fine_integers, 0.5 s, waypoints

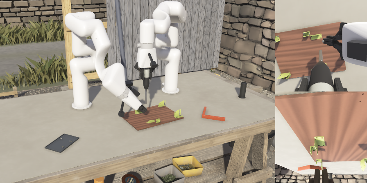R 457 -95 99, 1 71 -70, -100 1 0, 2. L 428 -60 280, 0 0 -100, -9 -100 0, 34. Camera 1772 -748 765, -84 40 -36, 43 91 1
45721,-9531,9900,-17468,17629,7283,186,42779,-6011,28016,-31358,1404,-9,3429

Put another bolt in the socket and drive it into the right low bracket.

42917,-8428,10428,-17465,17632,7293,0,42778,-6016,28102,-30819,6354,-35,1989
